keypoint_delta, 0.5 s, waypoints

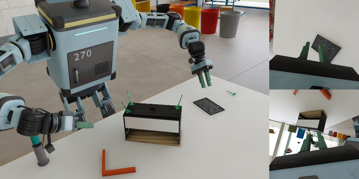R -211 512 684, 69 50 52, -72 42 55, 22. L 336 575 1060, 16 79 -59, -53 57 63, 30. Base. Camera 716, -3 48 88, 100 7 0

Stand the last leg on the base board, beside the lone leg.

R500500500 L569530562487496493523516529 B500500500
